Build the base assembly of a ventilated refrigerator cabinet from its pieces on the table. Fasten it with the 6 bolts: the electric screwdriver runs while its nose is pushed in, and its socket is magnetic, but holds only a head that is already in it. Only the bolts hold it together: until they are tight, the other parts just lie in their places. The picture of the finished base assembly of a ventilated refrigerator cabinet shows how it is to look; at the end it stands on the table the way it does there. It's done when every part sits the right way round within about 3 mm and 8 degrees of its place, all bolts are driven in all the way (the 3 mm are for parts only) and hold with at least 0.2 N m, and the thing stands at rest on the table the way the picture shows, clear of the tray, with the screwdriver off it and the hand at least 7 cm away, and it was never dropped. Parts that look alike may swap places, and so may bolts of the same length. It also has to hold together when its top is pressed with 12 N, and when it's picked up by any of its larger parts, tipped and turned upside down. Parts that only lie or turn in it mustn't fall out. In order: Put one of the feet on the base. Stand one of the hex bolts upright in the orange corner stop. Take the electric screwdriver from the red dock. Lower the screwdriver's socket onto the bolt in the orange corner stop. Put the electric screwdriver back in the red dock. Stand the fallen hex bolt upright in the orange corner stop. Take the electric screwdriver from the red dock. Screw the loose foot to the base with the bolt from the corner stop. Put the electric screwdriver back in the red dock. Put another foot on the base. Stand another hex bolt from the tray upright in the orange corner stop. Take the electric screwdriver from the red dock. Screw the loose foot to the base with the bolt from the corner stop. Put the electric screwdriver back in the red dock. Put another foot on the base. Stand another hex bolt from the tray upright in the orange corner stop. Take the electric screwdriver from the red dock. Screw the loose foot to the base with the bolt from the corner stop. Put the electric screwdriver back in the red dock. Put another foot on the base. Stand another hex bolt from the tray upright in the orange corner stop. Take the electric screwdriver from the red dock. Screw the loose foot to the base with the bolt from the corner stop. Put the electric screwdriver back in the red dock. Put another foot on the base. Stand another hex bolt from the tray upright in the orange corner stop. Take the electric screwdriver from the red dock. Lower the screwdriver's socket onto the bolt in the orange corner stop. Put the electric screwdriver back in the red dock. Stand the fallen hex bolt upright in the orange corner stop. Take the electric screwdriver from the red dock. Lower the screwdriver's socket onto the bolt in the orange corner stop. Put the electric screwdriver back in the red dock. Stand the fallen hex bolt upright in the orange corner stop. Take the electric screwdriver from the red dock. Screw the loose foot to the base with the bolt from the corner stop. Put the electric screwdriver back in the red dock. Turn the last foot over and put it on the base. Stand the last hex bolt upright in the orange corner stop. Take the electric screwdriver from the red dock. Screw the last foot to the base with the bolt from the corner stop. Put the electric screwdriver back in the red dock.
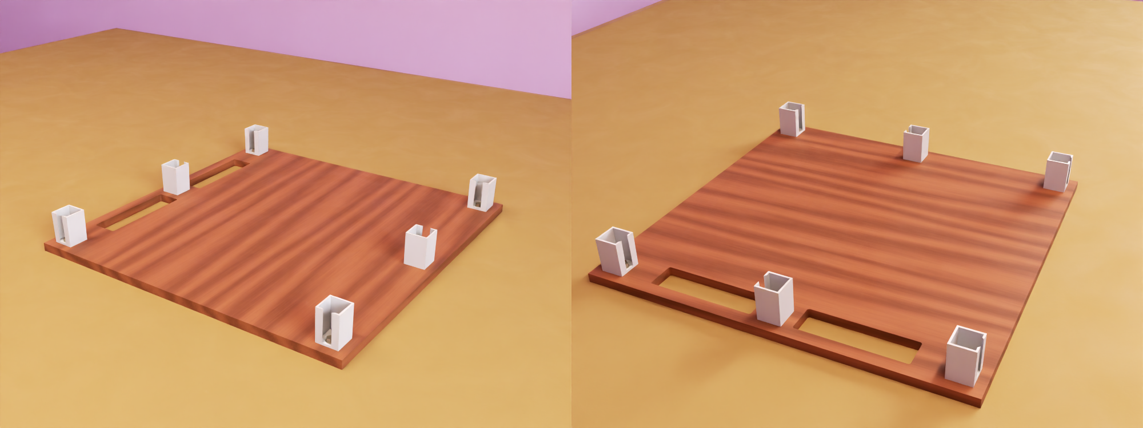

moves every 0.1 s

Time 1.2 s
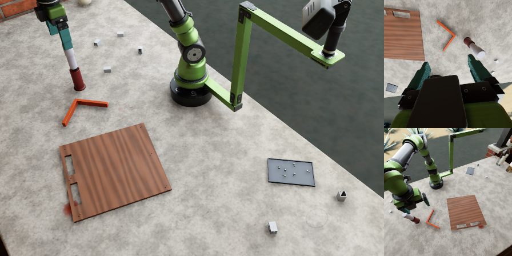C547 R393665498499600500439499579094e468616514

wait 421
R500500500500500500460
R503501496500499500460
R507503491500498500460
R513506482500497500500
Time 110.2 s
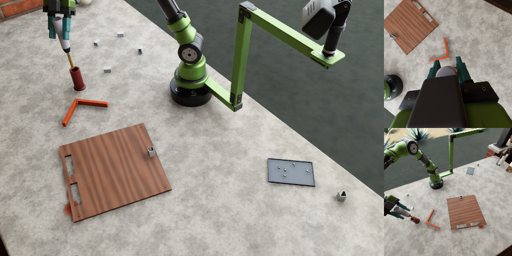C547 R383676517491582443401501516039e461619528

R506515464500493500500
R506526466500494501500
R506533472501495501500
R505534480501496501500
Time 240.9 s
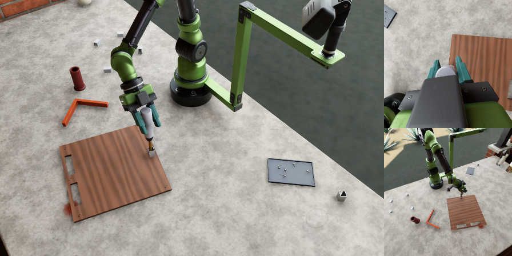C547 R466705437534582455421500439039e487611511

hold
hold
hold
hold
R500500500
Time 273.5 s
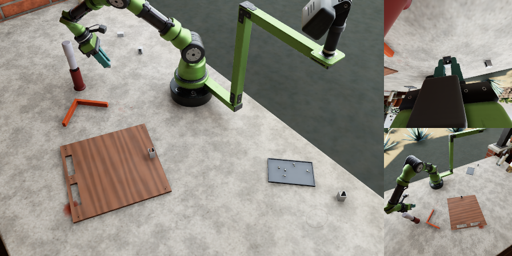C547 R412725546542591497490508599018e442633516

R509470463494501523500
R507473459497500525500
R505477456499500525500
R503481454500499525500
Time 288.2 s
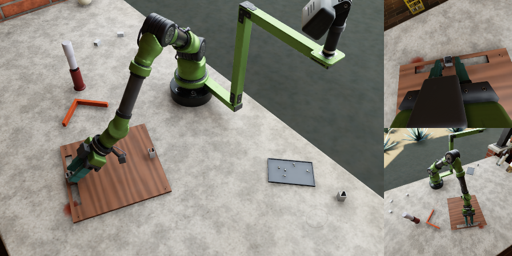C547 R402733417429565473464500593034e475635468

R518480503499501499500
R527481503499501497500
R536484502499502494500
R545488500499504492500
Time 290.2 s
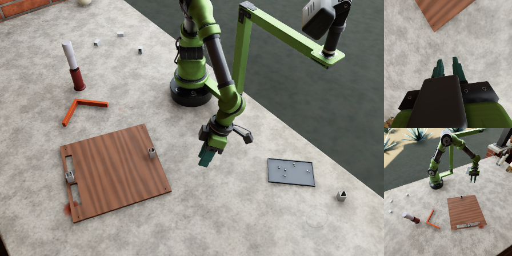C547 R508719418468594488502514599024e500620483

R556507500501506491500e501512481
R554508500501506491500e502514480
R555509501501506492500e503516478
R554509501501506492500e504519477
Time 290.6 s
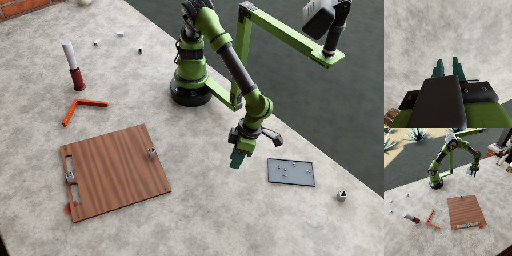C547 R532723418479598492513511599024e501626474

R554509500502506492500e506521476
R554510499502506492500e508525475
R554511499502506492500e508529474
R552513499502505492500e509532474
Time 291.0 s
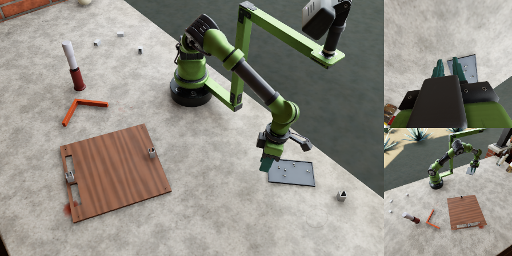C547 R556727418491599497523505597024e505637463

R547515499501505493500e510532477
R538516500501504494500e511529482
R527516500501503496500
R516515500501502497500e505518491
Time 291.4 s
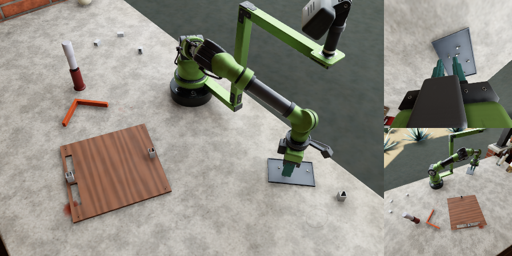C547 R573733418499600500530501595024e510650455

R507512499
R501508499e496509495
hold
R500501500
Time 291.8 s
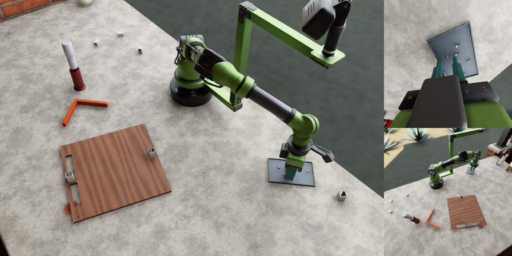C547 R575737418500600500531500595024e510654452

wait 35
R500500500500500500497
hold
R499502500500501500500
R499504500500502500500
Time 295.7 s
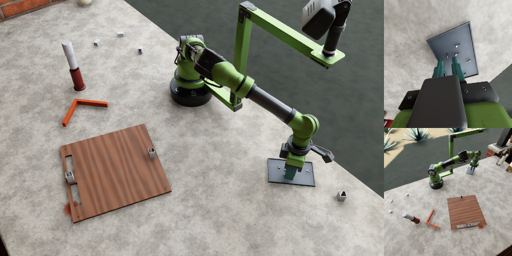C547 R575738418500600500531500595021e510654452

R499505500500502500497
R500505500500502500500
R500506500500502500497
R500505500
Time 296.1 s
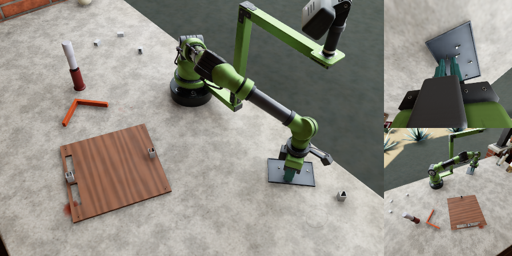C547 R574740418500600500534500594015e510655452

R500504500500500500497
R500503500
R500502500
hold
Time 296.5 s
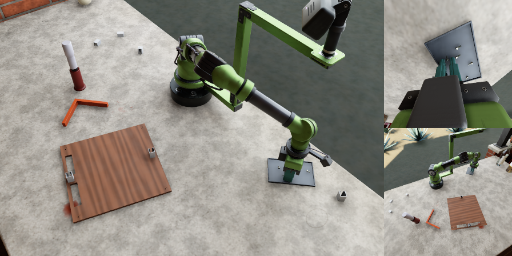C547 R574741418500600500534500594012e510656452

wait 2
R500500500500500500503
hold
R500500500500500500497
R500500500500500500497
hold
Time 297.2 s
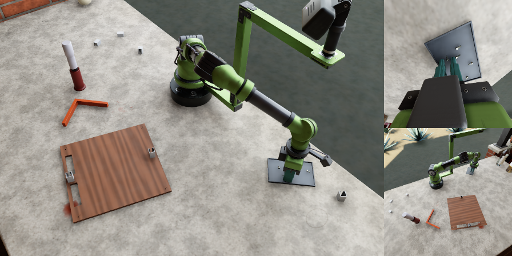C547 R574741418500600500534500594015e510656452

hold
hold
R500500500500500500497
hold
hold
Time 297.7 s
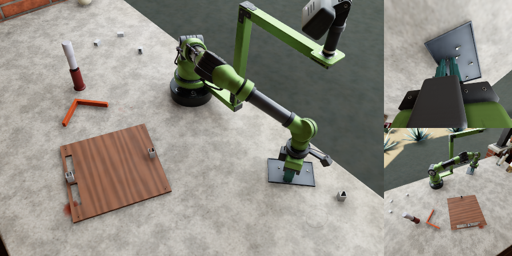C547 R574741418500600500534500594009e510656452

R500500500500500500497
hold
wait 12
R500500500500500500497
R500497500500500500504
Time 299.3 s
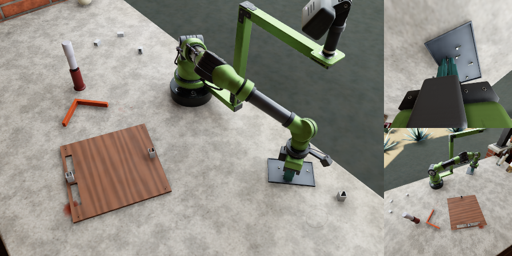C547 R574741418500600500534500594006e510656452

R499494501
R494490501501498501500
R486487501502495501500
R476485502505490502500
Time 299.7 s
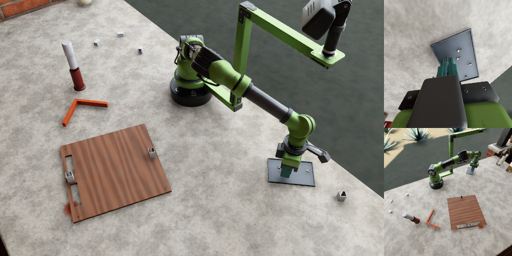C547 R570736418499600502529499596006e508653453

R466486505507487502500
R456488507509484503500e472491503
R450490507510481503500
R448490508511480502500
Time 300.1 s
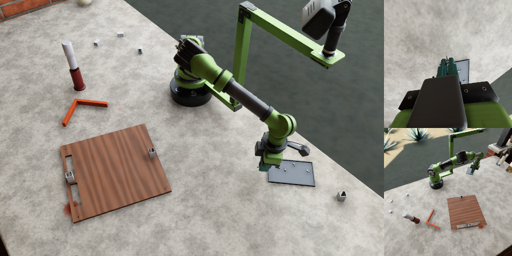C547 R551731421493599514504486599006e496648454

R448490510511481502500
R448491511512481501500
R448491512512481501500e474493509
R447491513512482501500
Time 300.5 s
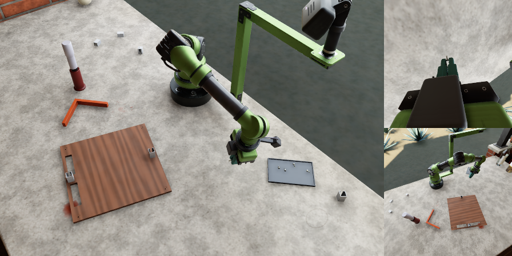C547 R528727426486595527476470592006e484644458

R447492513511482500500
R447493515512482500500
R447493517512482500500
R448493517512482499500e482492514
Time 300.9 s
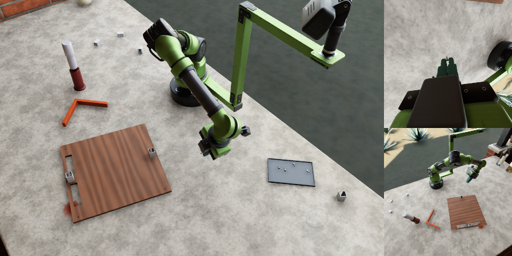C547 R505724432478590538453456577006e476639465

R448494518512483499500
R449494519513483498500
R450494520513483498500
R450496521512484498500e488493515
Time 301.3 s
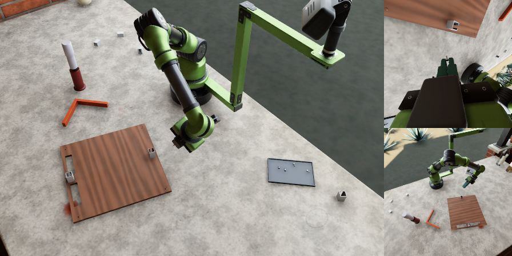C547 R483721441469583547435446553006e469635472

R450497521512484498500
R451497522513484498500
R451497523514484498500
R452497524514484497500e491495513
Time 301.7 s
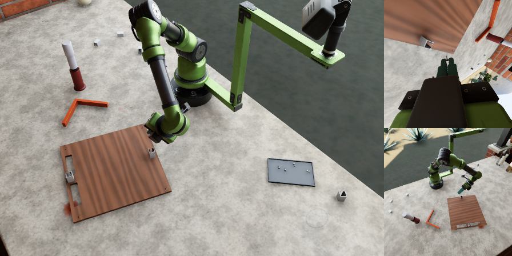C547 R461720451460574554423441524006e465632478

R453498526514485497500
R453500526514486497500
R453501526515486496500
R454501528515486496500
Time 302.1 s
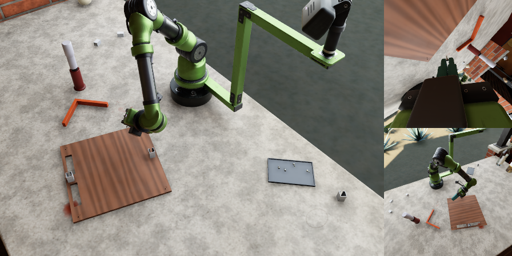C547 R441720462452564560418443494006e461630483

R455501529515486496500e491499510
R455501529516487496500
R456502531516488496500
R457503532517488495500
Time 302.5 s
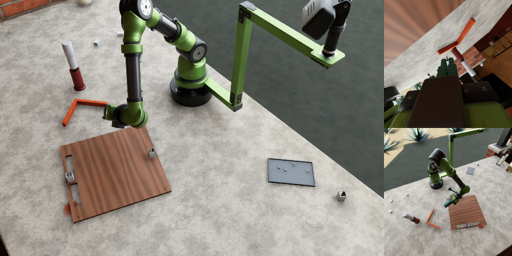C547 R421721476444552564418454466006e458630487

R458504532517488495500e488506505
R458505532518489495500
R459505532518490495500
R460505533519491495500
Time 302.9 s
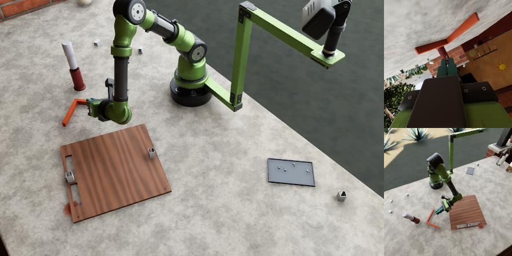C547 R403723490437539567423473443006e452633489

R461505533519491494500e485512502
R464507530518492494500
R470510526516494495500
R478512519511495497500
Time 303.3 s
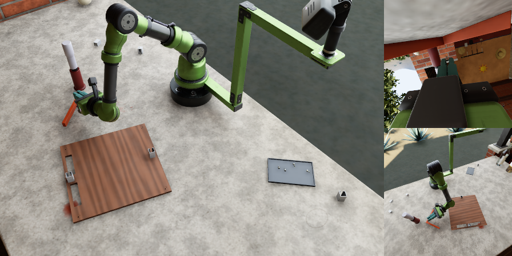C547 R388727503433526569428496431006e446639488

R486512512507497498500
R493511506
R498508501
R500504500500500500500
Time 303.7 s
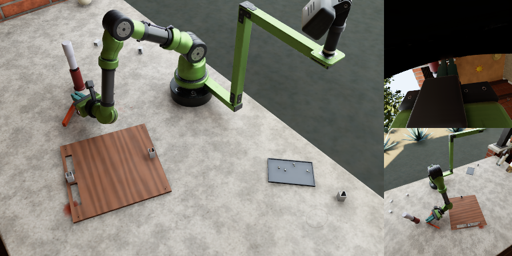C547 R386731505432524569429500430006e443644487

hold
hold
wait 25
R500502500
R500503500
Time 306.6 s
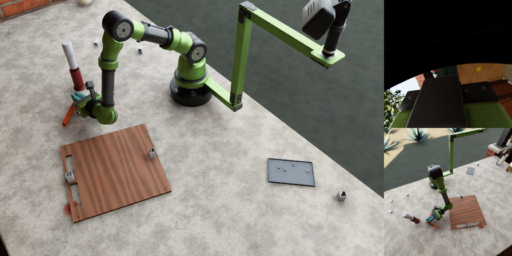C547 R386731505432524569429500430006e442644487

R500505500
R499506501
R499504502
R499502502
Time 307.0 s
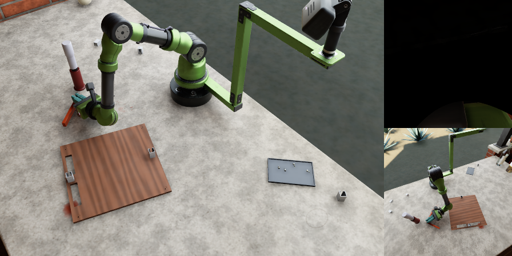C547 R385733506432524569429500430006e442646486

R500501502
hold
R499500501
R498500501
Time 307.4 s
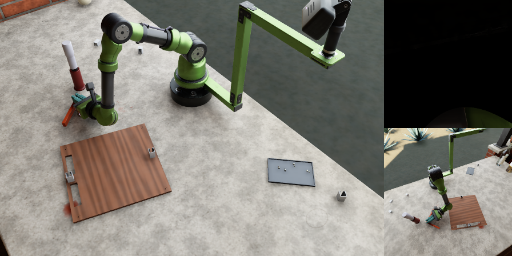C547 R385733506432524569429500430006e441646486

hold
hold
hold
R499500501
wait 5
R499500501500500500514
hold
hold
hold
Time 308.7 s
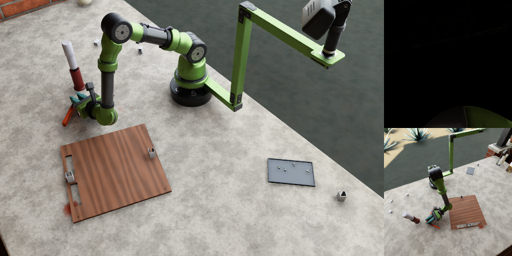C547 R385733506432524569429500430020e441646486

hold
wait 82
R501499500
R501498499
R503494498499500500500e501495504
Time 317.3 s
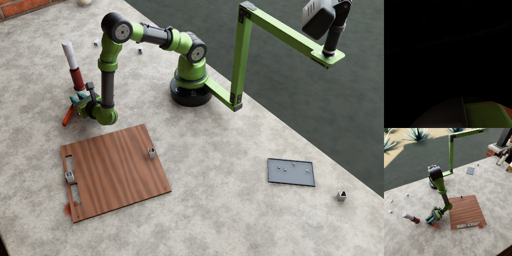C547 R385733506432524569429500430020e442646486

R505489497499500500540
R507485501496501499540
R511483505492503497540
R516484512487506495540
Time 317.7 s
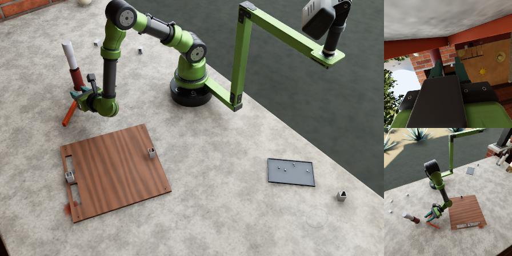C547 R390726507435533568427496432040e445638492

R521486518483507494529
R523488523480509493500
R523489525479511492500
R523489525478512493500
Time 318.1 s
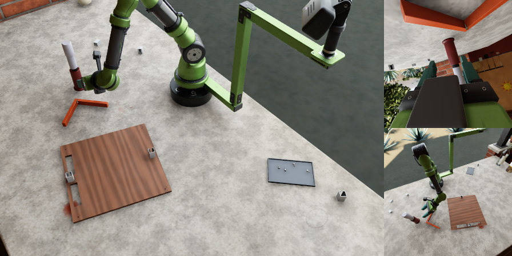C547 R399721517449559563417485446062e456623509

R522488525478513493500
R519488524478514493500
R516487522479514493500
R513487520479514494500
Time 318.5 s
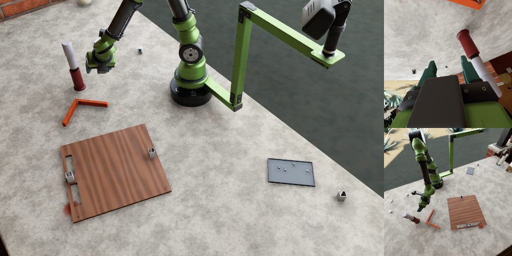C547 R407715527467581548407480470062e474613520

R509487519479514495500
R504487518478514495500
R500487516478514496500
R495488514477513497500
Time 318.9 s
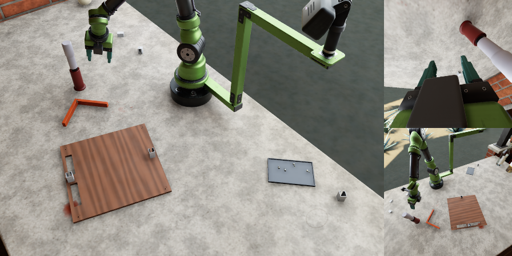C547 R408709535480595525402481496062e484611523

R490488512477512498500e495501505
R486489509476511498500
R483489506476510499500e482504507
R481489507476510500500
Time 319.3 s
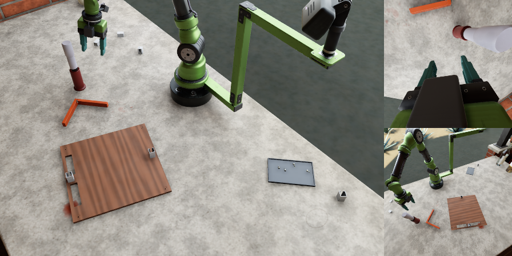C547 R402704539484598492403486519062e479612526

R478490504476508501500e475508509
R476491504475508501500
R475490501476507501500e471512512
R477492499479506501500
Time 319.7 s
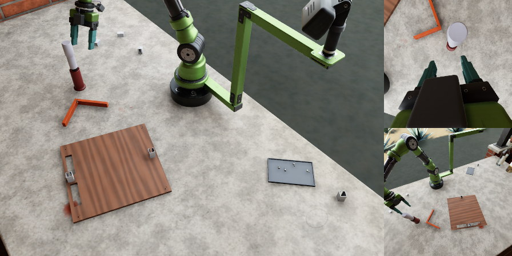C547 R392700541481590460406495534062e468616531

R479496494483505501500e478511508
R484500491488504501500
R488503486493502501500
R492504487
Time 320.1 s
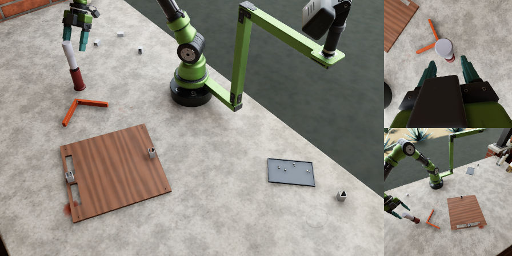C547 R385700536478582447408500538062e461620533

R495504490499500500500
R498502495
R500501498
hold
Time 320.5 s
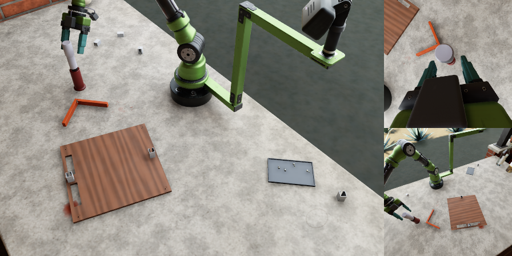C547 R384701534478582447408500538062e460620533

hold
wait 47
R499501497
R497502494
R496504489
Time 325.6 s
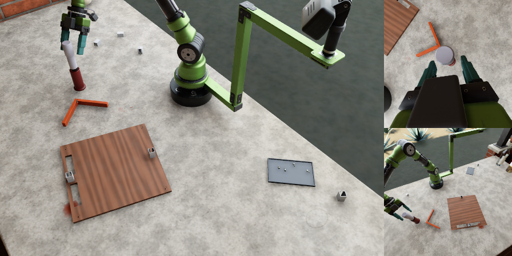C547 R384701533478582447408500538062e459621533

R494506486
R494507485
R494506487
R495504490
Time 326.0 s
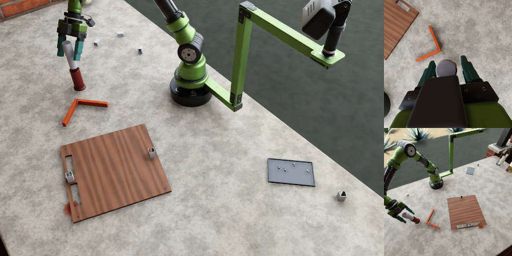C547 R381704527478582447408500538062e458621531

R497503494
R499501497
hold
R500500499500500500460
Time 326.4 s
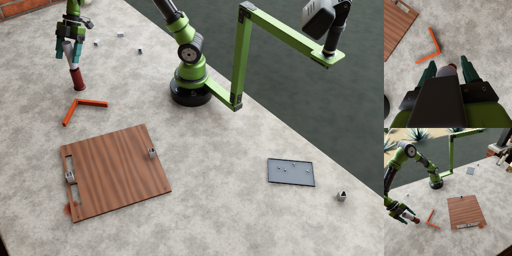C547 R380704525478582447408500538062e457621530

R500500500500500500460
R500500500500500500460
hold
R500500500500500500460
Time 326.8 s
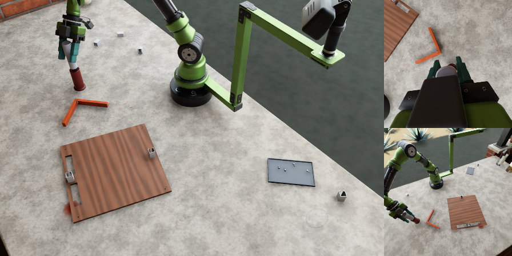C547 R380704525478582447408500538039e457621530

R500500500500500500490
R500500500500500500490
R500500500500500500490
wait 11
R500499500
R500497500
R500492500
R500485500
R500478500
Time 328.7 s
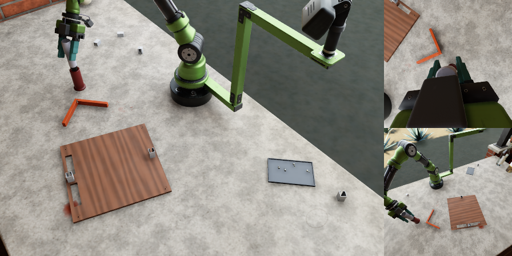C547 R380701525478582447408500538039e459621530

R500472501
R500468501
R500466500
R500466497499500500500
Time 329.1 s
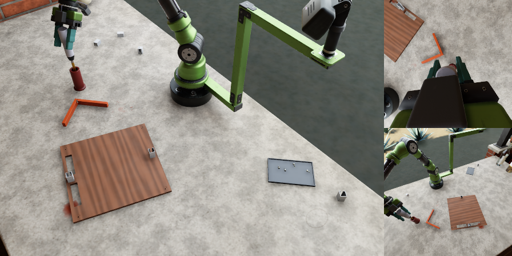C547 R381688525478582447408500538039e463618529

R501469492
R503476484498499499500
R504487475498499498500
R505500468498499499500
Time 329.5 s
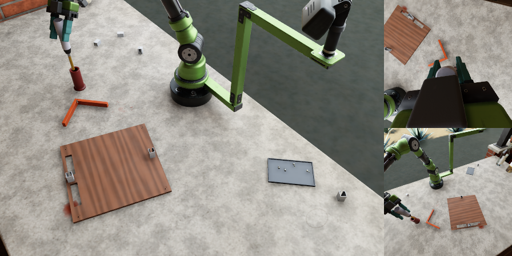C547 R382678518480581445407502538039e466617527

R505513463
R505523465501500500500
R504530471503501501500
R503531478
